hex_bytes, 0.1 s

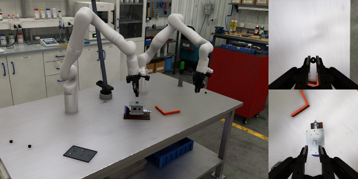R 41 616 1545, 18 97 17, -7 18 -98, 30. L 491 652 1742, -5 99 9, 46 11 -88, 16. Camera 804, 1 36 93, 100 -4 0

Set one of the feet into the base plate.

80381D7AE8B087684EA586E18177C07E474784DFFF
